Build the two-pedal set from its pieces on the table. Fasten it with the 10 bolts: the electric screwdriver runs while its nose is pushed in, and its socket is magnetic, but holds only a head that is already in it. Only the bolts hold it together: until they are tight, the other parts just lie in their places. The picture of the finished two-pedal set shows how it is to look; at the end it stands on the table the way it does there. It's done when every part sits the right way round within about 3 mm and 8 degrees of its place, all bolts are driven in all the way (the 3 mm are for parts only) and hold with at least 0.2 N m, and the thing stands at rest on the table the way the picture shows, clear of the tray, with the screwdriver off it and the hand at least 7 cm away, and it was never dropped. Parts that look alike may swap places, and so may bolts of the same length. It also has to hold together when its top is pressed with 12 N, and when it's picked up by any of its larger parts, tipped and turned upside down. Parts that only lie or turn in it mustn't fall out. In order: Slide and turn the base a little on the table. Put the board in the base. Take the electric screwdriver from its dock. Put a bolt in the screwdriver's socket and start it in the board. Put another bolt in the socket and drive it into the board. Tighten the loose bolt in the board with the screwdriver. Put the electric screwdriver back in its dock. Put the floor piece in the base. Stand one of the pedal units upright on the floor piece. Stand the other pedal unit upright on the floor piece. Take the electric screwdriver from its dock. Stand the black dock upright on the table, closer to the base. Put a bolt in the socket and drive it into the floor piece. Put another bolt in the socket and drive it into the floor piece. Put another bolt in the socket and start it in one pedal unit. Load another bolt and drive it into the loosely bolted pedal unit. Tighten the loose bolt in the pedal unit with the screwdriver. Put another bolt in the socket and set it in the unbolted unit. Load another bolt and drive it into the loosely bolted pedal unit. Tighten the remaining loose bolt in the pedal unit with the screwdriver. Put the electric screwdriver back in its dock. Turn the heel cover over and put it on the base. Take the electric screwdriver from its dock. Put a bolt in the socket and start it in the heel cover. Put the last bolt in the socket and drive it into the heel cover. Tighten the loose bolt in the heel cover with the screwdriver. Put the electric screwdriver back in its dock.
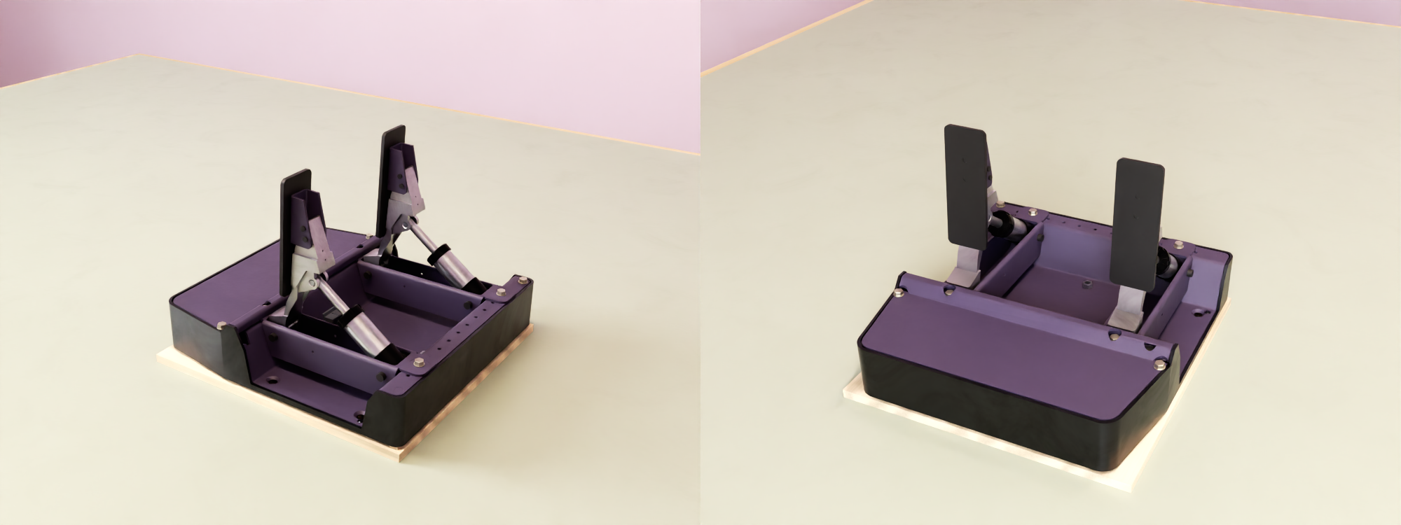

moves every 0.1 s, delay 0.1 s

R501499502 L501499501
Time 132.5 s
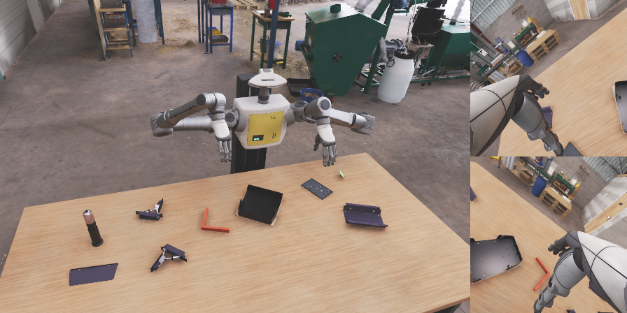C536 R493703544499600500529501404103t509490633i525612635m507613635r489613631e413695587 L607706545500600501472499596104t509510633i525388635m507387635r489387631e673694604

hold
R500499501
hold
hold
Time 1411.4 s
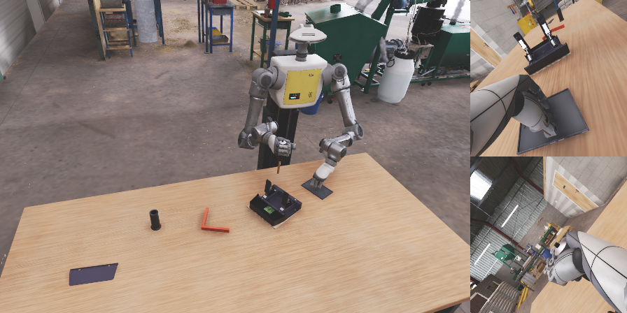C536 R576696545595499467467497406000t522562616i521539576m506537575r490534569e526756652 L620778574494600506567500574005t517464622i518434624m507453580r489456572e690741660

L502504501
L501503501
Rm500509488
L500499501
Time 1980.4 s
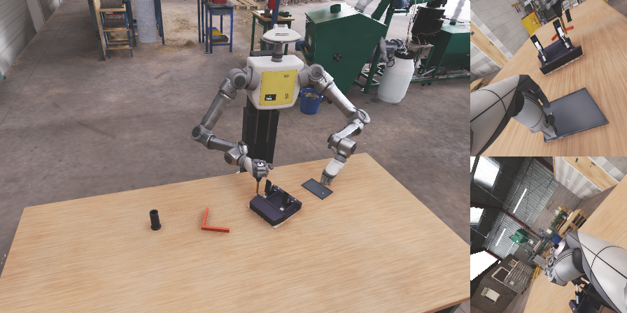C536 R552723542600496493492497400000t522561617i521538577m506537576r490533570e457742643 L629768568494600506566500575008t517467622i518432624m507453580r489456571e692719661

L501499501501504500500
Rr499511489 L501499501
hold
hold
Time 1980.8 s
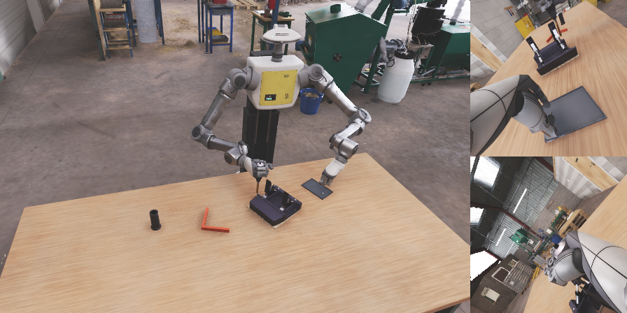C536 R552723542600496493493497400000t522561617i521538577m506537576r490533570e457742643 L630767568495600507570499572008t517467622i518432624m507453580r489456571e693716659

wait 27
L499503501499502500500
L499509501499503500500
Rr500511489 L499516501500505500500
L500522500500506500500
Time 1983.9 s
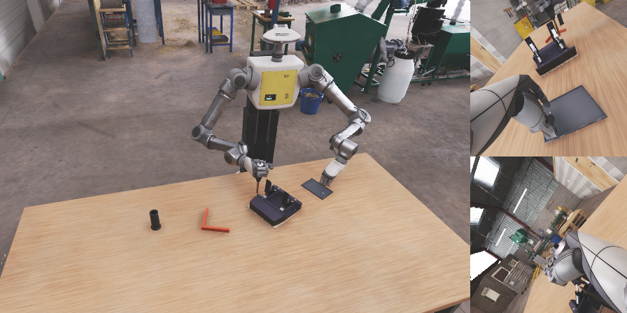C536 R552723542600496493493497400000t522561617i521538577m506537576r490533570e457742643 L629769568495600506571499570008t517467622i518432624m507453580r489456571e692717659

L500520500499505500500
L499513501
L500505501
L500501501
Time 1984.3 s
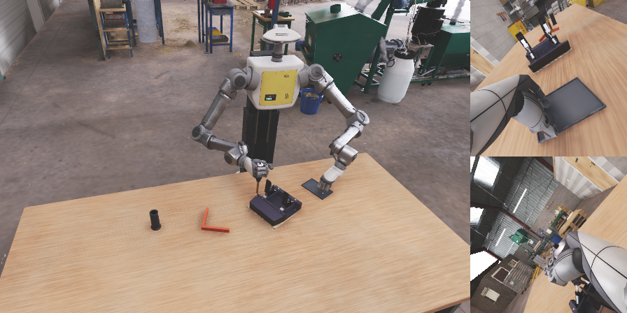C536 R552723541600496493492497400000t522561617i521538577m506537576r491533570e457742643 L629777567495600506576500565008t517467622i518432624m507453580r489456571e690719658

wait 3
Rr499511488
hold
L500500501
Rm501509485r499511489 L501502501
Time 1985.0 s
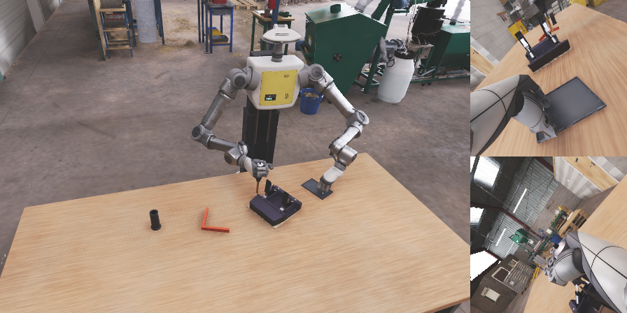C536 R552723542600496493493497400000t522561617i521538577m506537576r490533570e457742643 L629778567495600506576500566008t517467622i518432624m507453580r489456571e690719658

L501503500
L501503496
L501501492
L502499490
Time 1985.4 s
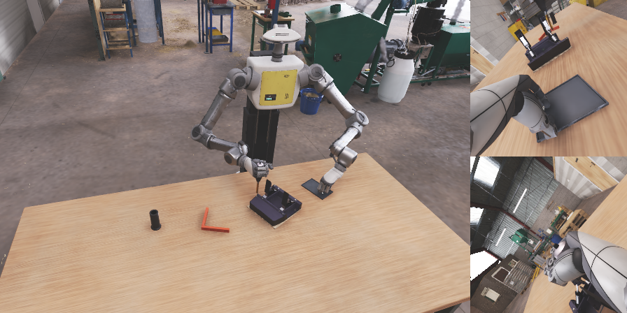C536 R552723542600496493493497400000t522561617i521538577m506537576r490533570e457742643 L630779566495600506576500566008t517467622i518432624m507453580r489456571e689720658

Rm500509485 L503498490
L506498491500500500500
L509498493
L510499496
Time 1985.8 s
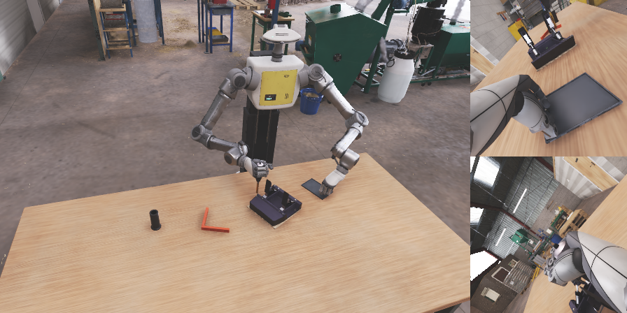C536 R552723542600496493493497400000t522561617i521538577m506537576r490533570e457742643 L631779561495600507576499565008t517467622i518432624m507453580r489456571e687719654

L510498498
L508494499
L504487500t500498500i500502500
L499479501i500503499m500500499
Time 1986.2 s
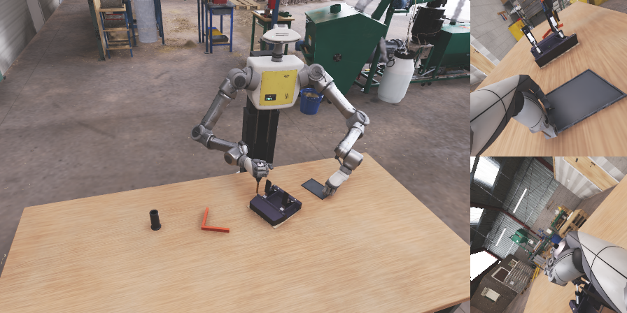C536 R552723542600496493493497400000t522561617i521538577m506537576r490533570e457742643 L635778560495600507576500566008t517466622i518432624m507453580r489456571e688717653

L495476501t500495499i501506498m500500497r500500497
L494478501t500499500i500501500m500499500r500500501
L496484501i500499501
L498492502m500500502
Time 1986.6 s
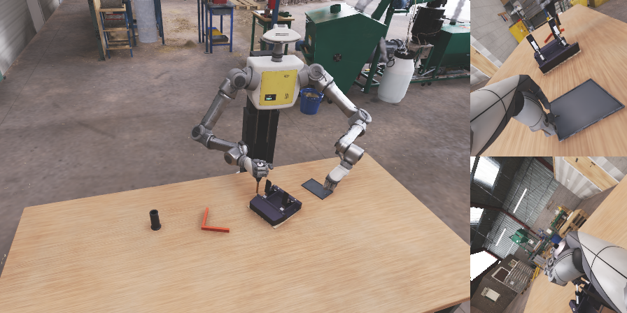C536 R552723542600496493493497400000t522561617i521538577m506537576r490533570e457742643 L633769560495600506576499566003t517463622i519436623m507453579r489456570e690714653

Lm500500501
L500499501
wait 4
Rr499511490
hold
hold
hold
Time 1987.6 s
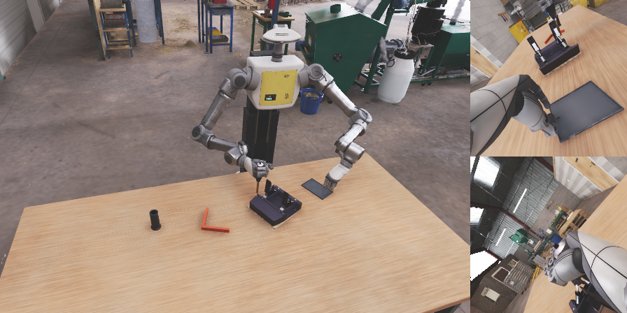C536 R552723542600496493493497400000t522561617i521538577m506537576r490533570e457742643 L633768560495600507576499565004t517464622i519434624m507453580r489456572e690713653

hold
Ri501511482m500509485
hold
hold
hold
hold
Rr499511489
hold
hold
hold
hold
hold
hold
Ri502511483
hold
hold
hold
hold
hold
hold
hold
hold
Ri501511483
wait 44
Rr500511488
hold
hold
Rr499511489
hold
hold
hold
hold
hold
hold
hold
hold
hold
hold
hold
hold
hold
hold
hold
hold
hold
hold
Rr499511490
hold
hold
hold
hold
hold
hold
hold
Rr499511489
hold
L500501501500502500500
L499503501500505501500
L498507500500509501500
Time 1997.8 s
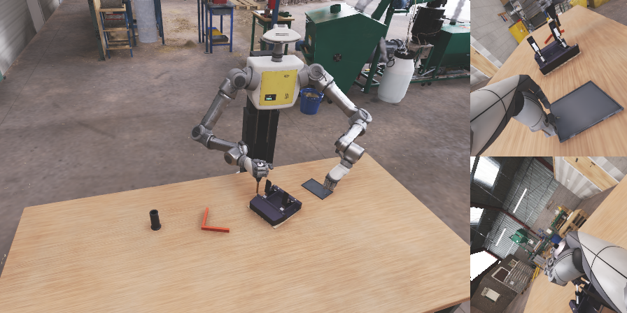C536 R552723542600496493493497400000t522561617i521538577m506537576r490533570e457742643 L633768560495600507576499565004t517464622i519434624m507453580r489456572e690713652

L498512500500513500500
L498515500500515500500
L498516500500514500500
L499513500500510500500
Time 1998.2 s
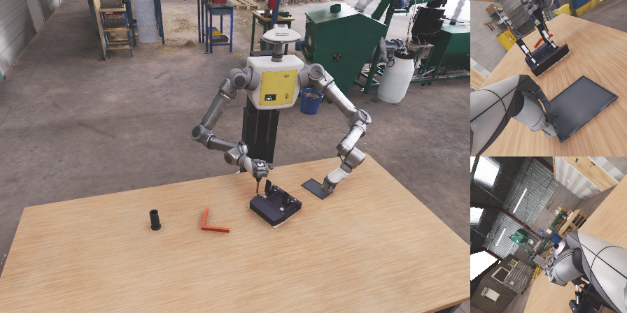C536 R552723542600496493492497400000t522561617i521538577m506537576r490533570e457742643 L632773560496600508586500551004t517464622i519434624m507453580r489456572e687713648

L500510501
L500505502
hold
hold
